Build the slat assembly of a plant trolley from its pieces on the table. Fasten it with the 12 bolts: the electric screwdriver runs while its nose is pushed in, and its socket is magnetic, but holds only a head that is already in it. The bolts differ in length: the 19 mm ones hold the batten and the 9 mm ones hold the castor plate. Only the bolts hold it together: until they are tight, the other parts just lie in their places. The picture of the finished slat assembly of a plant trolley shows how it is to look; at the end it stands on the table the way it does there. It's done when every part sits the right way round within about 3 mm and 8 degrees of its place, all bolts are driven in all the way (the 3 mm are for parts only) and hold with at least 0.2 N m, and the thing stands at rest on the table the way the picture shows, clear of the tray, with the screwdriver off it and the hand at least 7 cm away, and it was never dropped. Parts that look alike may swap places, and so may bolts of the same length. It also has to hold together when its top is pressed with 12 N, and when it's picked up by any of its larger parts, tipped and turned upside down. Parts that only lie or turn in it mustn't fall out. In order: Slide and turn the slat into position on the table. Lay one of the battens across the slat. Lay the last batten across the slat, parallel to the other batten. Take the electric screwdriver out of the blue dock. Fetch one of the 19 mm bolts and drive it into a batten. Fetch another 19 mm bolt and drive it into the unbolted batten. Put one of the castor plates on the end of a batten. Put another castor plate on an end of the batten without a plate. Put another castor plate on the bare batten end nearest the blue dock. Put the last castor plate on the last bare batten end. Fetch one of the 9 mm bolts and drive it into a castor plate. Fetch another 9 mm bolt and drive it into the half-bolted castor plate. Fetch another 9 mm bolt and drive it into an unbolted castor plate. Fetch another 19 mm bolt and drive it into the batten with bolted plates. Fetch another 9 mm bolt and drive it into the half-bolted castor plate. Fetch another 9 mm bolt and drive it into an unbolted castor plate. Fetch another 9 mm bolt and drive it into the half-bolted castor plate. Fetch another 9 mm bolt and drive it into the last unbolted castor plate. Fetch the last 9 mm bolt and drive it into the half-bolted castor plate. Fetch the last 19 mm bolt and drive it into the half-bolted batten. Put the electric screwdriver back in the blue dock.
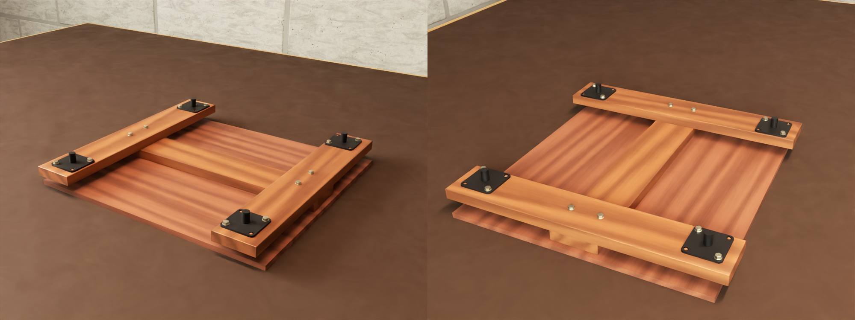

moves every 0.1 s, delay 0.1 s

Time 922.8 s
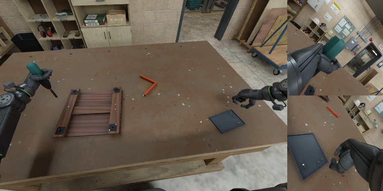C549 R620633347500600500428500569005t515527591i515552592m505537563r492533555l482533550e624565264 L395596373581499559559509420000t511463597i518477595m506467565r492468564l481469562e393602256

hold
Li504518482
hold
Li504518483
Li503517484
hold
Li504518483
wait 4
L502499501
L508499507e502498508
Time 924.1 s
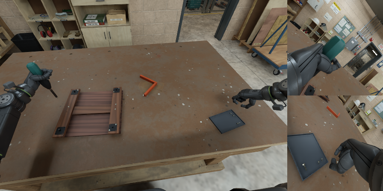C549 R620633347500600500428500569005t515527591i515552592m505537563r492533555l482533550e624565264 L395596373581499559559509420000t511463597i518477595m506467565r492468564l481469562e393602256

L516500515
L526500523
L531501528499500500500
L529502526
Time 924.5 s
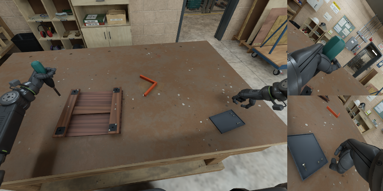C549 R620633347500600500428500569005t515527591i515552592m505537563r492533555l482533550e624565264 L399596377581499559559509420000t512463597i518477594m506467565r492468564l481469562e395602260

L523504520
L514506511i503517484
L507508504
L503506500
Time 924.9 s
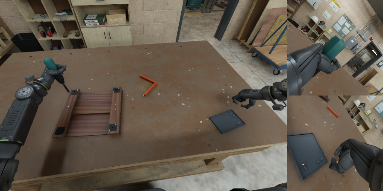C549 R620633347500600500428500569005t515527591i515552592m505537563r492533555l482533550e624565264 L407597384581499559559509420000t512463597i518477594m506467565r492468564l481469562e400603266

hold
Li504518483
hold
hold
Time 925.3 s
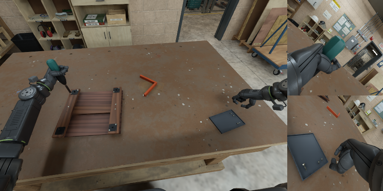C549 R620633347500600500428500569005t515527591i515552592m505537563r492533555l482533550e624565264 L408599385581499559559509420000t511463597i518477595m506467565r492468564l481469562e401603267

hold
hold
hold
hold
Li504518483
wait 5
L500500498
L500503498
L501506498
L500508498i504518484
L501511498
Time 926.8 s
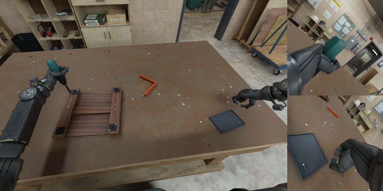C549 R620633347500600500428500569005t515527591i515552592m505537563r492533555l482533550e624565264 L408600385581499559559509420000t512463597i518477594m506467565r492468564l481469562e402604267

L501509500
L501506500i504520481
hold
hold
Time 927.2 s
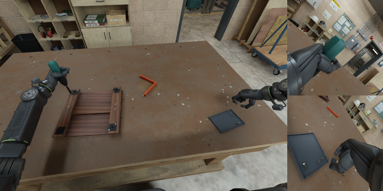C549 R620633347500600500428500569005t515527591i515552592m505537563r492533555l482533550e624565265 L408602385581501559559509420000t511463597i518476596m506467565r492468564l481469562e402604268

L499502499
hold
L498503499
hold
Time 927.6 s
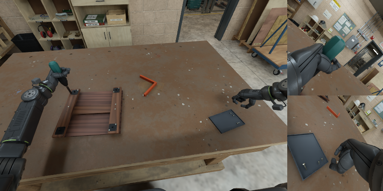C549 R620633347500600500428500569005t515527591i515552592m505537563r492533555l482533550e624565265 L408602385581500559559509420000t511463597i518477595m506467565r492468564l481469562e403604268

hold
L499503498i504518482
Li504518483
hold
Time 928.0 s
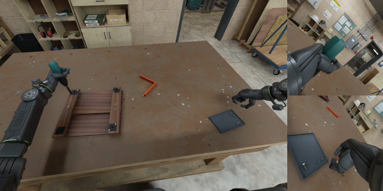C549 R620633347500600500428500569005t515527591i515552592m505537563r492533555l482533550e624565265 L408602385581500559559508420000t512463597i518477594m506467565r492468564l481469562e403604268

L499504498
L500504498
hold
hold
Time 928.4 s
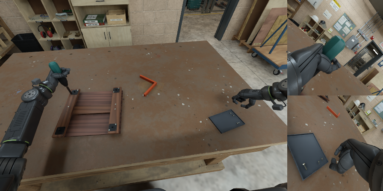C549 R620633347500600500428500569005t515527591i515552592m505537563r492533555l482533550e624565265 L408603385581500559559509420000t512463597i518477595m506467565r492468564l481469562e403605268

L500503499
L500504500
hold
L499504500
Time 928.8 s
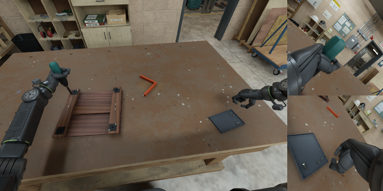C549 R620633347500600500428500569005t515527591i515552592m505537563r492533555l482533550e624565265 L408603385581500559559509420000t512463597i518477594m506467565r492468564l481469562e403605268

L498503500
hold
L497504499
Li504517484
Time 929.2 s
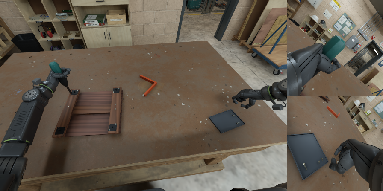C549 R620633347500600500428500569005t515527591i515552592m505537563r492533555l482533550e624565265 L408603386581501559559509420000t512463597i518477594m506467565r492468564l481469562e403605268

L497503498
L498503497
hold
L499503496
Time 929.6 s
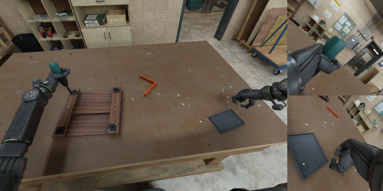C549 R620633347500600500428500569005t515527591i515552592m505537563r492533555l482533550e624565265 L408603386581500559559508420000t512463597i518477594m506467565r492468564l481469562e403605268

L500504496
hold
hold
hold
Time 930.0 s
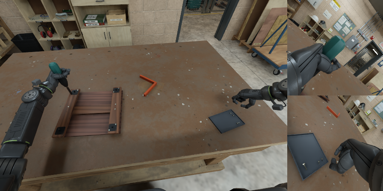C549 R620633347500600500428500569005t515527591i515552592m505537563r492533555l482533550e624565265 L408603385581500559559509420000t512463597i518477594m506467565r492468564l481469563e403605267

Li503517484
hold
hold
Le547521516
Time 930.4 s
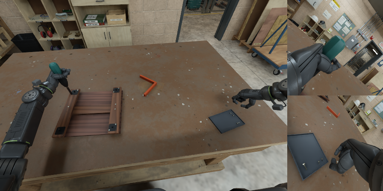C549 R620633347500600500428500569005t515527591i515552592m505537563r492533555l482533550e624565265 L408603385581500559559509420000t512463597i518477594m506467565r492468564l481469563e403605267

L499503499
L499507499i504518483
L499507500
hold
